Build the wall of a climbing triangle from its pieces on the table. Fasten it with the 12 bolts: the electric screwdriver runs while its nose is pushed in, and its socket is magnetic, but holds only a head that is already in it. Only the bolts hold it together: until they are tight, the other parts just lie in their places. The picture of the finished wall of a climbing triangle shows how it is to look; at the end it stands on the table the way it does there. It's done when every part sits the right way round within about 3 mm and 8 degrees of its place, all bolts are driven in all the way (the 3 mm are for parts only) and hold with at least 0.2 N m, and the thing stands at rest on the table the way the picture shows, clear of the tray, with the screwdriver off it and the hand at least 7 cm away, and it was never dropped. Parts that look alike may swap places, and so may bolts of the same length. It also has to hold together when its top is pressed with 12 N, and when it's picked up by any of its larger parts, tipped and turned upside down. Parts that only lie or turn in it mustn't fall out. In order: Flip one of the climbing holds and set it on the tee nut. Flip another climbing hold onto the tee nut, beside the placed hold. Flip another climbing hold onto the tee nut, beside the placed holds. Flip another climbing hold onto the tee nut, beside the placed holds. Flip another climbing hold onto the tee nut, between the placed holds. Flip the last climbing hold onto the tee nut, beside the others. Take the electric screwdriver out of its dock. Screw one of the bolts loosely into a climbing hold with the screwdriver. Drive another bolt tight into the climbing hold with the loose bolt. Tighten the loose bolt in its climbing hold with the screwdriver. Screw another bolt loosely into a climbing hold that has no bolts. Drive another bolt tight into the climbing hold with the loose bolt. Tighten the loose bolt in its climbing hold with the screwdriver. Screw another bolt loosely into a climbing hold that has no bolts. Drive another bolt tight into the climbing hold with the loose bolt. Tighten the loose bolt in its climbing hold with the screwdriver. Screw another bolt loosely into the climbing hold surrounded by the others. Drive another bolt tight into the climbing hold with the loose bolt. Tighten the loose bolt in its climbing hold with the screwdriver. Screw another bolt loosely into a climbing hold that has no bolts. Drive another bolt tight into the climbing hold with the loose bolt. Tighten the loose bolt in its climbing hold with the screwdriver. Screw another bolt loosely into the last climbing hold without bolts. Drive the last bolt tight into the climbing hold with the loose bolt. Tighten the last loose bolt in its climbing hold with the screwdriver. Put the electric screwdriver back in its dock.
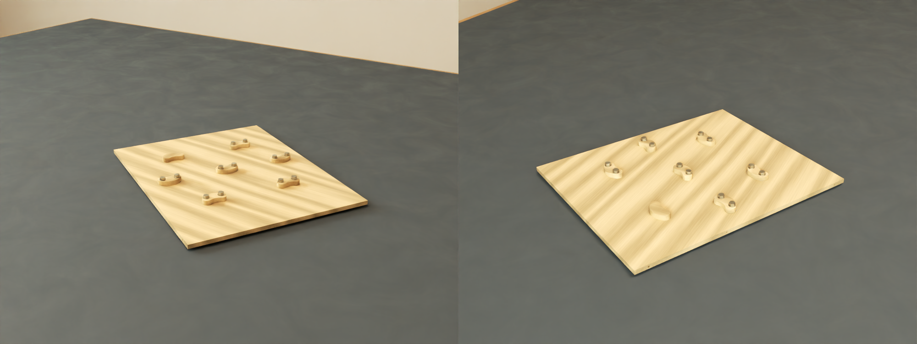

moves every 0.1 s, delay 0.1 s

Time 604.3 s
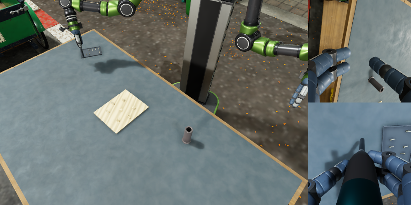C551 R381704535502600499468502595020t500481644i512519646m488516646e461651552 L651681394469584455449445434026t500522646i512479647m488479647e623668493

hold
hold
hold
hold
hold
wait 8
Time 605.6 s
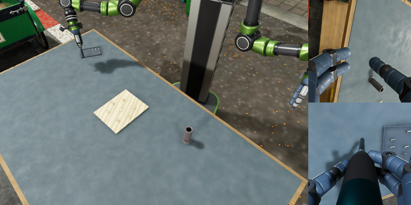C551 R381704535502600498468502595020t500481644i512519646m488516646e461651552 L651681394469584455449445434026t500522646i512479647m488479647e623668493

hold
hold
hold
hold
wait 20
R503498498
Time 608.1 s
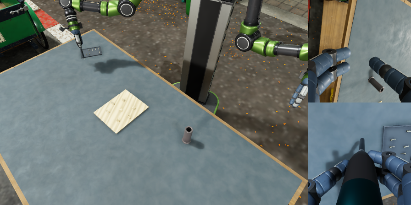C551 R381704535502600498468502595020t500481644i512519646m488516646e461651552 L651681394469584455449445434026t500522646i512479647m488479647e623668493

R509498492500501500500
R517497483
R528497472500503500500
R536498462500503500500
R542499454500504500500
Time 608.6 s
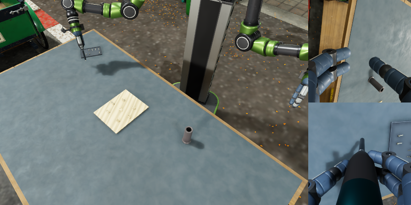C551 R386704529502600498470502595020t500481644i512519646m488516646e465654550 L651681394469584455449445434026t500522646i512479647m488479647e623668493

R545499450500504500500
R548499447500505500500
R549499447499505500500
R551499448499505500500
R551499449499505500500
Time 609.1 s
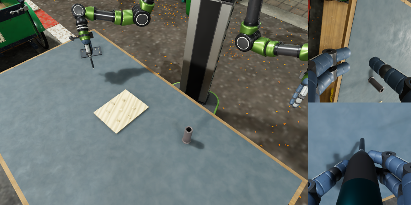C551 R403704509501600498475502597020t500481644i512519646m488516646e480662544 L651681394469584455449445434026t500522646i512479647m488479647e623668493

R551498449499505500500
R550498449499505499500
R549499449499505499500
R549500449499505499500
R549500449499505500500
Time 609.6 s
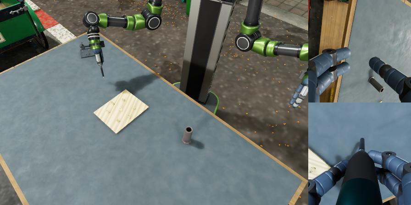C551 R422704489502600498482502598019t500481644i512519646m488516646e494666542 L651682394469584455449445434026t500522646i512479647m488479647e623668493

R549499448499504500500
R549499448499504500500
R550498448499505500500
R551499448499505499500
R550500449499505500500
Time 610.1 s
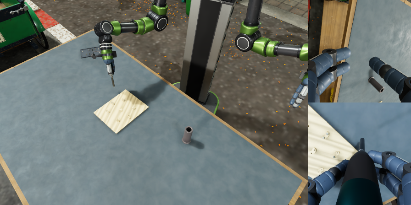C551 R440705468502600498488503599019t500481644i512519646m488516646e503668541 L651682394469584455449445434026t500522646i512479647m488479647e623668493

R545502453499504500500
R537503461499503500500
R526504472
R516504483499502499500
hold
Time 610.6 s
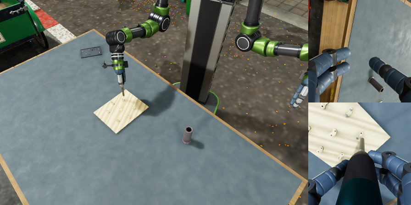C551 R455706452502600497493503600019t500481644i512519646m488516646e506668538 L651682394468584455449445433026t500522646i512479647m488479647e623668493

hold
R501499500
hold
hold
hold
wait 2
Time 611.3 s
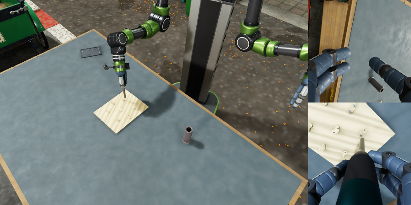C551 R457707450503600497494504600019t500481644i512519646m488516646e506668538 L651682394468584455449445434026t500522646i512479647m488479647e623668493

hold
hold
hold
hold
hold
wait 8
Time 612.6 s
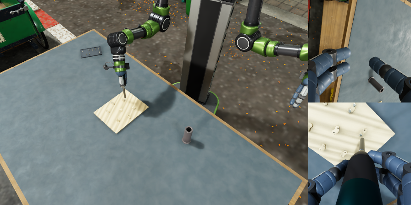C551 R457707450503600497494504600019t500481644i512519646m488516646e506668538 L651682394468584455449445434026t500522646i512479647m488479647e623668493

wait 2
R497499502
R494501503
R490502504
R489503505
R489502505
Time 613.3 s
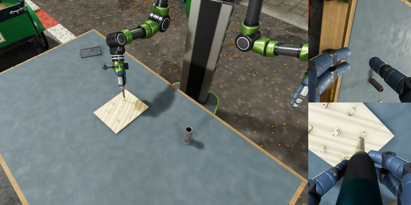C551 R455708451503600497494504600019t500481644i512519646m488516646e506668537 L651682394468584455449445434026t500522646i512479647m488479647e623668493

R490502505
R493502503
R496503502
hold
hold
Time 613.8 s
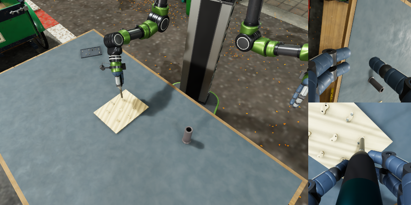C551 R452709452503600497494504600019t500481644i512519646m488516646e505667537 L651682394468584455449445434026t500522646i512479647m488479647e623668493

R500499502
R500499503
R499499502
R499499500
R501499499t500520492i500482493
R502499499
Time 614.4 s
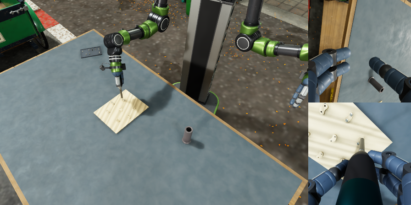C551 R452710452503600497494504600019t500481644i512519646m488516646e505667537 L651682394468584455449445434026t500522646i512479647m488479647e623668493

R502499501
R500499503
R499498503
R498498501
R499498499
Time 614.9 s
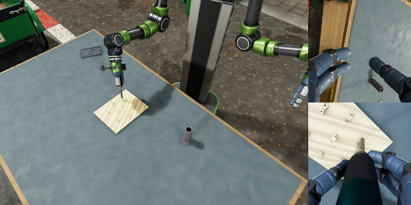C551 R452710452503600497494504600019t500481644i512519646m488516646e505667537 L651682394468584455449445434026t500522646i512479647m488479647e623668493

R501499499
R502500500
R501501502
hold
hold
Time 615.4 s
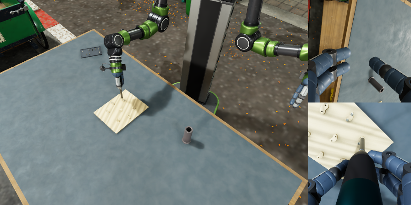C551 R452710451503600497494503600019t500481644i512519646m488516646e505667537 L651682394468584455449445434026t500522646i512479647m488479647e623668493

hold
hold
hold
hold
hold
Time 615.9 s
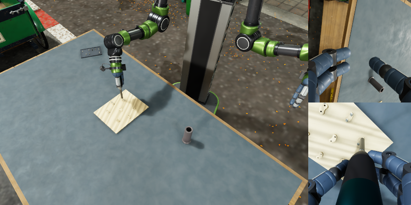C551 R452711452503600497494504600019t500481644i512519646m488516646e505667537 L651682394468584455449445434026t500522646i512479647m488479647e623668493

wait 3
R500499501
R500501501
hold
R501500501
R502499502
R501499503
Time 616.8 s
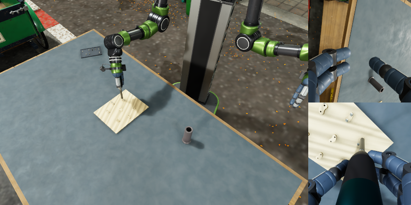C551 R452711452503600497494504600019t500481644i512519646m488516646e505667537 L651682394468584455449445434026t500522646i512479647m488479647e623668493

hold
R498499501
R499498499
R501499499
R502499501
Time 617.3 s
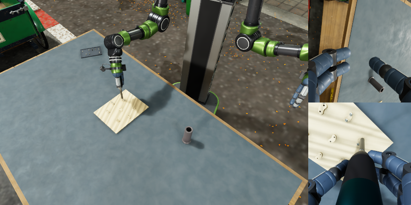C551 R452711452503600497494504600019t500481644i512519646m488516646e505668537 L651682394468584455449445434026t500522646i512479647m488479647e623668493

R501499503
hold
R498499501
R499499499
R501498498
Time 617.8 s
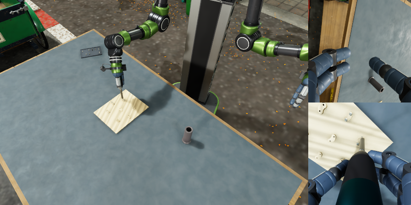C551 R452711452503600497494504600019t500481644i512519646m488516646e505668538 L651682394468584455449445434026t500522646i512479647m488479647e623668493

R502499500
R502499504
hold
R499499503
R499500501
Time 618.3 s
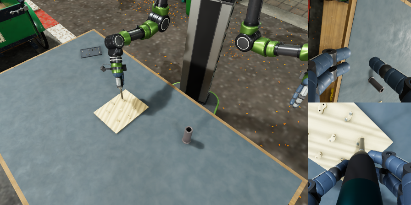C551 R452711452502600496494504600019t500481644i512519646m488516646e505668538 L651682394468584455449445434026t500522646i512479647m488479647e623668493

R499500500
hold
hold
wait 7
Rm500486495
hold
